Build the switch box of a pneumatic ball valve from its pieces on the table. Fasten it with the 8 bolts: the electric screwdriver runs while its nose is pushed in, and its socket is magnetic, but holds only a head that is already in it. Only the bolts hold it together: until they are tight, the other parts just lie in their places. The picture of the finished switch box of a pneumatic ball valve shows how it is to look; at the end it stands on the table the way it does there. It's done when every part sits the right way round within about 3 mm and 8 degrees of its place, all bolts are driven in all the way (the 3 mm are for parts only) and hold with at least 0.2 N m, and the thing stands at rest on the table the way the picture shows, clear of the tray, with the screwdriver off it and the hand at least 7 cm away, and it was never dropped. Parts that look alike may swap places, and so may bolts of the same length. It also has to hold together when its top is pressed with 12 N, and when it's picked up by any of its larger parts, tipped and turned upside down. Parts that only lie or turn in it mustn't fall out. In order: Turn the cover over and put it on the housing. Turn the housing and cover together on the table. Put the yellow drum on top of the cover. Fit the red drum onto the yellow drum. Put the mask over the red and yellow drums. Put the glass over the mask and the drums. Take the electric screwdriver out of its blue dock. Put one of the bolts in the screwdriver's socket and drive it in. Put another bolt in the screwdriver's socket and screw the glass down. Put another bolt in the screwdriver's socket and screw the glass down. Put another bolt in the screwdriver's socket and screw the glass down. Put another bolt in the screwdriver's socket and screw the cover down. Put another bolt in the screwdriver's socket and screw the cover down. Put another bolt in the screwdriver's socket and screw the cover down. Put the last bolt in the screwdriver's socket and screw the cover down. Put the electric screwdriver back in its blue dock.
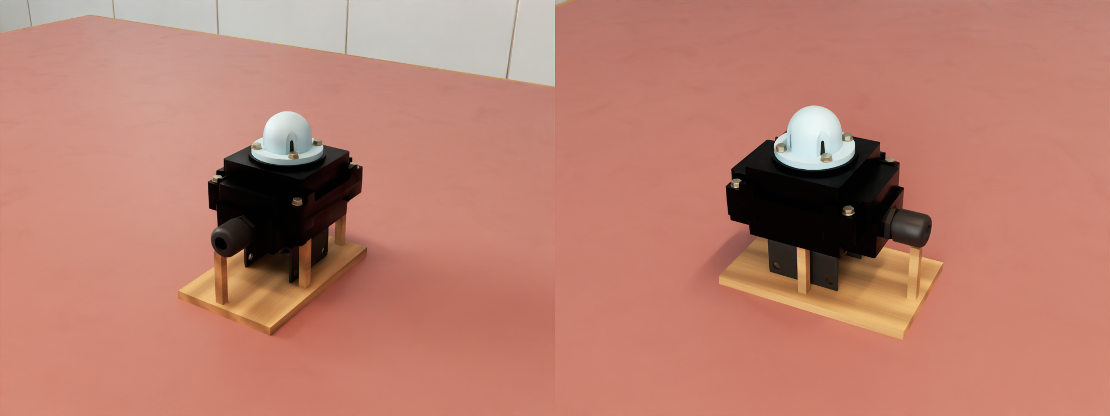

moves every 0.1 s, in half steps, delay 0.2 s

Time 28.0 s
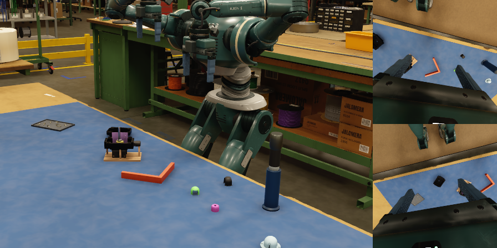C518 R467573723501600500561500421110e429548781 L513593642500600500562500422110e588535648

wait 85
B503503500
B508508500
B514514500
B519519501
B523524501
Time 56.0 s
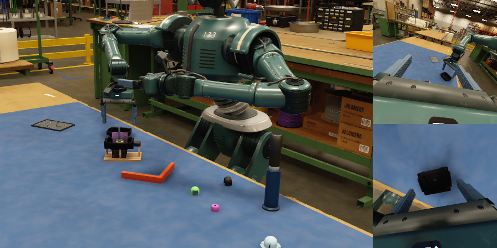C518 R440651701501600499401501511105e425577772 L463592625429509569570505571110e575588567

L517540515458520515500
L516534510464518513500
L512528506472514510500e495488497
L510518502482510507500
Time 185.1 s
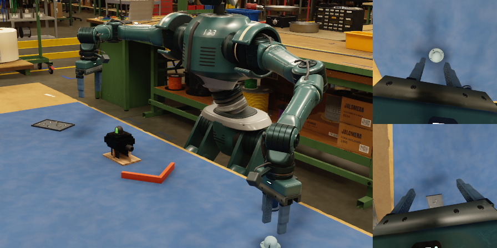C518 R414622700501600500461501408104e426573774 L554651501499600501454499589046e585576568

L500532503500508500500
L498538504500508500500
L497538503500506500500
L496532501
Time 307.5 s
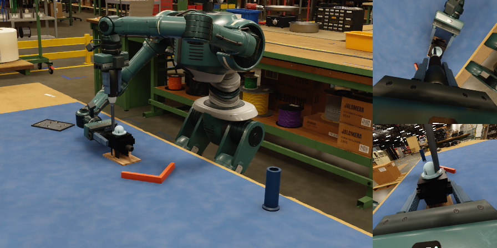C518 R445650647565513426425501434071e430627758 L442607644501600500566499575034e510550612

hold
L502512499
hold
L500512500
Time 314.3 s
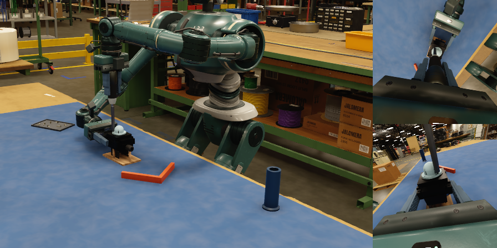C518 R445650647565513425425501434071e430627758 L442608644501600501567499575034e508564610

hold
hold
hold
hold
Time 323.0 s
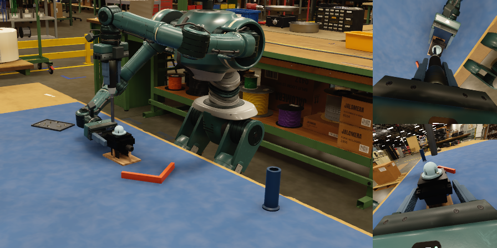C518 R445650647566513426425501434084e430626758 L442599644501600501567499574034e508560610

R482498522
R471496534501500502500
R458496547501498504500
R451494558503494513500
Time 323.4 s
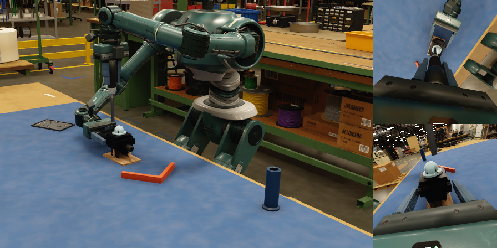C518 R444650649565513426425501434084e429625760 L442599644501600501567499574034e508560610

R442492568509488526500
R435492579513484538460
R430492585515480547460
R426496586519478552460
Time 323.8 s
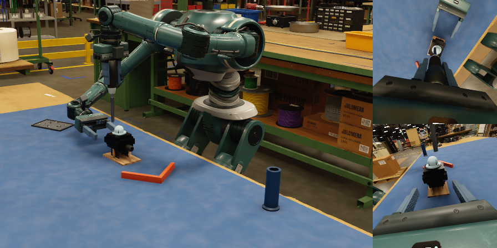C518 R434649661567522429428496431084e425620768 L442599644501600501567499574034e508560610

R420498583520478553460
R419500581523480551460
R419500584524480548460
R417502588524482548460
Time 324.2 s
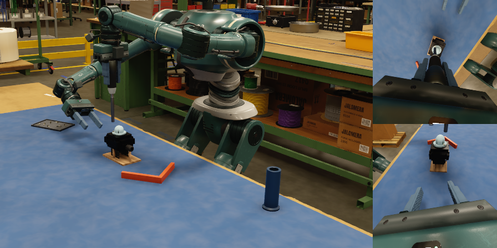C518 R418648679562554443443481420058e416607777 L442599644501600501567499574034e508560610

R419502587525484547500
R417502588528484547500e490450526
R419506587530486543500
R417510588530488543500
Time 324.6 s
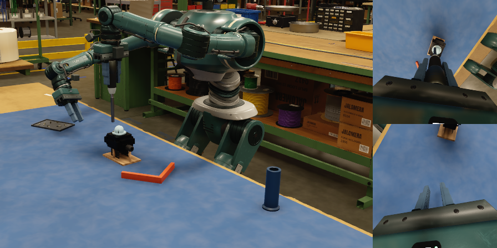C518 R400648697544582463461480410022e413596783 L442599644501600501567499574034e508560610

R416518584530490540500
R421526574528492537500
R437540562525494531500
R457544545519496523500
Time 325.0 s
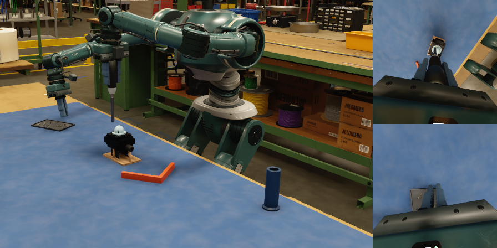C518 R383650715518597485475490404007e412589787 L442599644501600501567499574034e508560610

R478536523511498514500
R492524509
hold
R500504500
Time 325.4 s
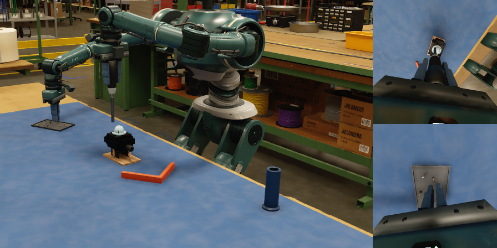C518 R373658725501600499479500402007e413589788 L442599644501600501567499574034e508560610

hold
hold
hold
hold
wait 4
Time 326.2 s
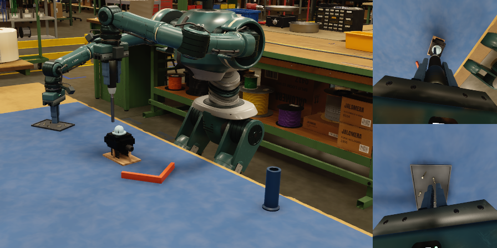C518 R373659726501600500479500402007e413590787 L442599644501600501567499574034e508560610

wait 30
R503502500
R504506499500502500500
R506512498
R507516496501504502500
R506516498
R504512499500502500500
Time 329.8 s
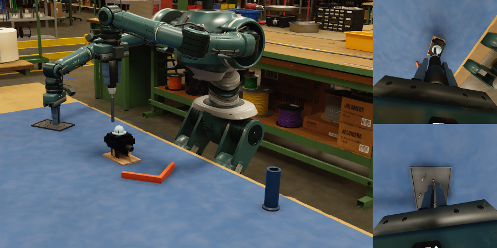C518 R374661725501600500478500402007e413590787 L442599644501600501567499574034e508560610

hold
hold
R500500500500500500503
R500500500500500500503
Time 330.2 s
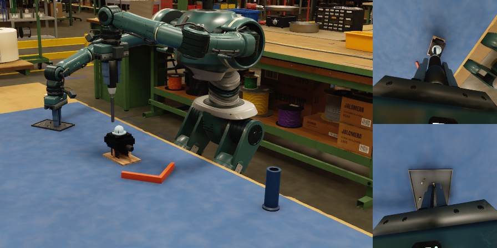C518 R374663725500600500476500403007e413591787 L442599644501600501567499574034e508560610

R500500500500500500496
hold
hold
R501502502
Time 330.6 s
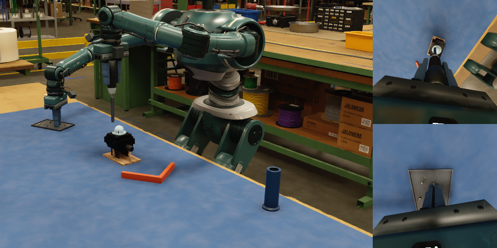C518 R374663725500600500476500403003e413591787 L442599644501600501567499574034e508560610

R504502502
R506502501
hold
R502502499
R500502500500500500495
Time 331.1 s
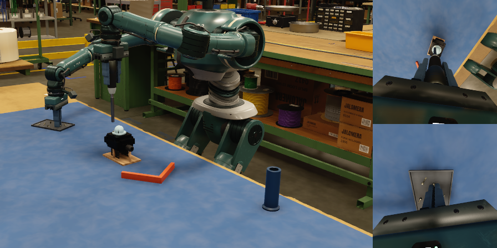C518 R375663725500600500476500403003e413591787 L442599644501600501567499574034e508560610

hold
R500502500 L498498501500496500500
L498498501500490500500
R500496500 L498498507500480500500
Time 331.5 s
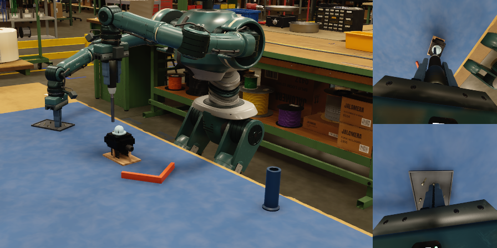C518 R375663725500600500476500403002e413591787 L442599644501600501567499574034e508560610

R500488500 L494498512500464500500
R504472492495500494500 L491496518500450500500
R515454477489502486500 L488496520500440500500
R533448458480506475500 L486496521500438500500
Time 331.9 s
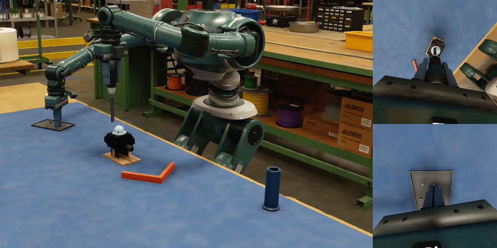C518 R375662725500600500476500403002e413591788 L441599645501600501555499584034e507560611

R558452435471508464500 L486496521500436500500
R578464421467510457500 L486496521500436500500
R587474414466512453500 L488496520500436500500
R589480410467514450500 L489496522500436500500
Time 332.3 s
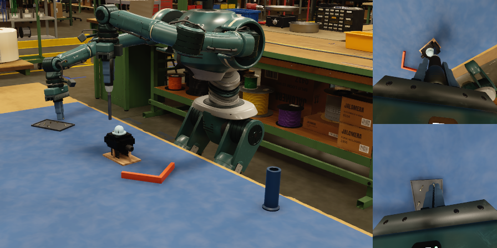C518 R382653716517598486472491404002e413590787 L439599649501600501512499599034e503558614

R586482406468516448500 L489496522498434501500
R583484406470518450500 L491496523498436501500
R586486406470520447500 L489496522500434500500
R584488411471520446500e517550473 L489500522500436500500
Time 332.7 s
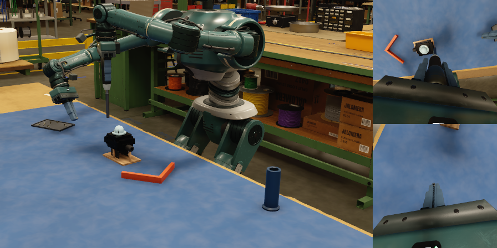C518 R400648698546580462458482411002e413596783 L436598654500600501466500594034e500557617

R582488407474522443500 L488502520500436500500
R577488411476522445500 L488506520500436500500
R574490417479522445500 L490508519500434500500
R562492431482520453500 L493512516500440500500
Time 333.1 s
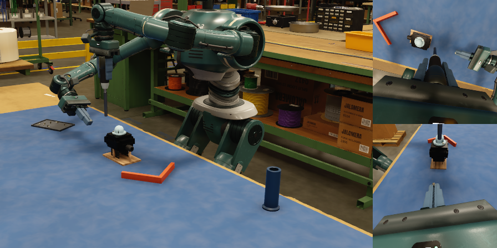C518 R418645678564547440438486423002e417607777 L434598658500600500427500568034e497556621

R545496451488514466500 L496516511500448500500
R524498473492508481500 L498518507500462500500
R511498488 L498518504500480500500
L498516501500492500500
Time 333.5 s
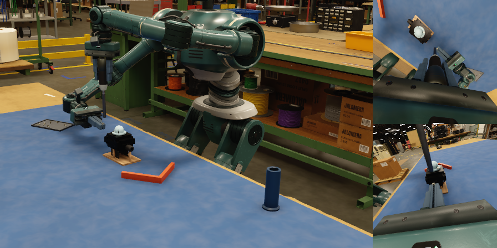C518 R431643663566516427426499433002e424619771 L433601661500600500405500530034e495556623

L500510500
L500506500
hold
hold
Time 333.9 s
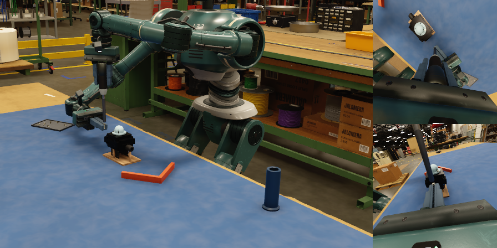C518 R432643662566512426425501434002e425620770 L433605662500600500402500521034e495558623

hold
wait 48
L502500499
L502502499
L500506497
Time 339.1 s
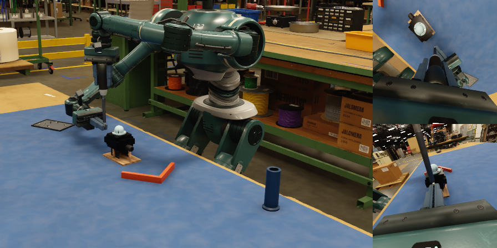C518 R432643662566513426425501434002e425620770 L433605662500600500402500521034e495558623

L499506498
L500504500500506500500
L501502502500524500500
L500500500500548500500
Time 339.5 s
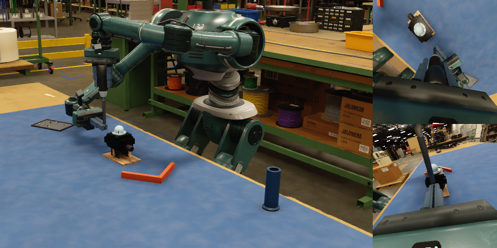C518 R432643662566513426425501434002e425620770 L433606662500600500402500521034e495559623

L502500499500572500500
L502500499502588499500
L502500499502594499500
L502500499502596499500
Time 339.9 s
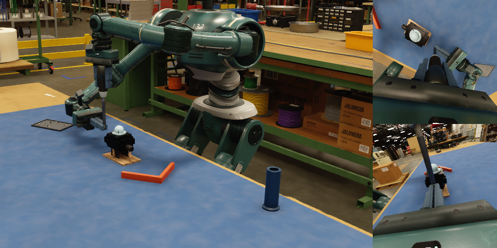C518 R432644662566513426425501434002e425620770 L433607661500600500419500558034e495560622

L503500500500596500500
L504500502500596500500
L502500499502594499500
L500500497503594497500
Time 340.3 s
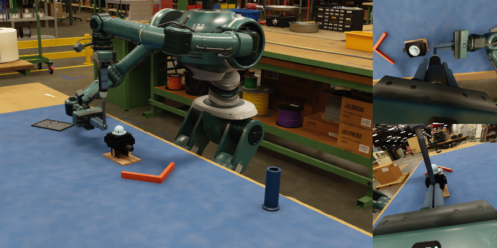C518 R432643662566513426425501434001e425620770 L432607661500600500475500597034e495561622

L500500500503590497500
L501500502502582499500
L501500502502572499500
L500500500502552499500
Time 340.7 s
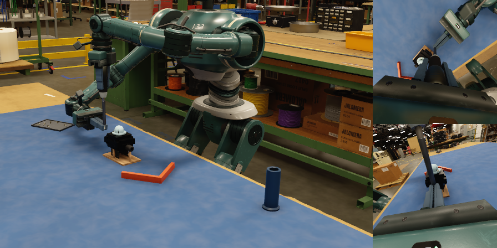C518 R432643662566513426425501434001e425620770 L432607661501600501541499591034e495562622

L500500500502528499500
hold
hold
hold
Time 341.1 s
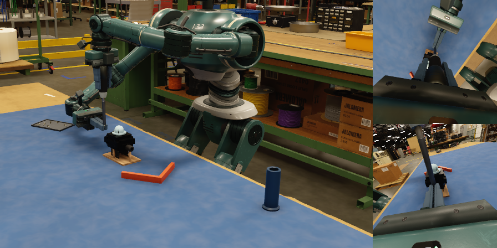C518 R432643662566513426425501434002e425620770 L431607661501600501567498574034e495562622

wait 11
R499500498500500500540
R499500498500500500540
R500500500500500500540
R501500502500500500540
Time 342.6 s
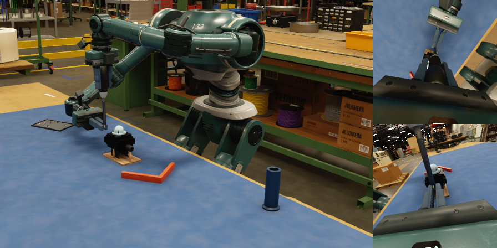C518 R432643662566513426425501434011e425620770 L432607662502600501567498574034e495562622

R501500502500500500540
R501500502500500500540
R500502500500500500540
R500502500500500500532
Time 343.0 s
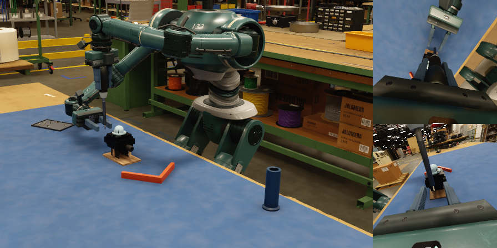C518 R432643662566513426425501434047e425620770 L432607662502600501567498574034e495562622

R500500500
hold
hold
hold
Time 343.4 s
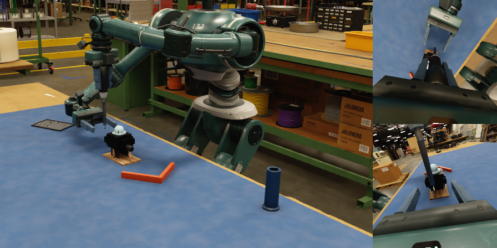C518 R432643662566513426425501434083e425620770 L432607662502600501567498574034e495562622

hold
L500490500
L502478499
L508462491
R503502497 L518452480
R508506494 L533452468
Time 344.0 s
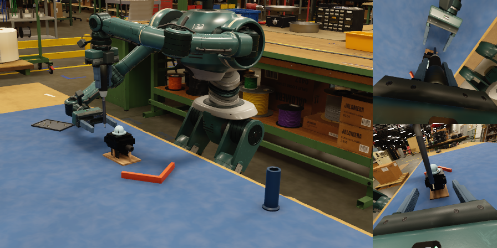C518 R432643662566513426425501434084e425620770 L432606661502600501567498574034e495561622

R511510488 L547460459
R515512483 L556474449e555484453
R516514479 L558490445498500501500e566476451
R519516476 L554508449
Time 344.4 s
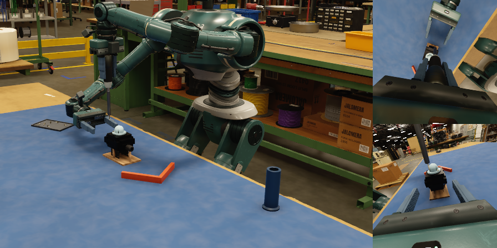C518 R433644660566513426425501434084e426621769 L438596655501600501567498574034e501557616

R521516475 L547524459
R526514471 L531530475
R530512468 L518530488
R532510466 L510522497
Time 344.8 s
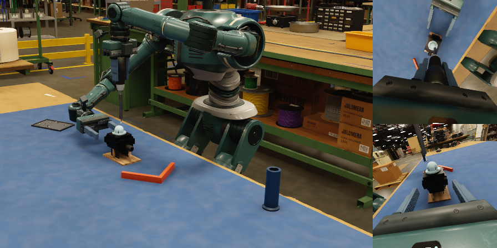C518 R437648656566513426425501434084e427623765 L450598645500600501567499574034e514556607

R530508468 L503512500
R519504476 L500504500
R510502490
hold
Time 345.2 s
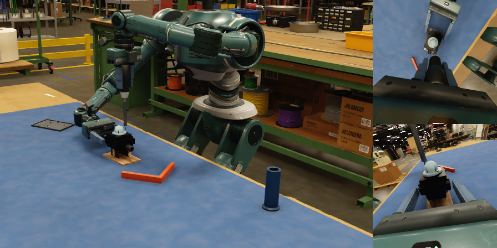C518 R444650649566513426425501434084e430625759 L452602643501600501567499574034e516559605

R502500499
R502500499500502500460
R500500500500502500460
R498500501500500500460
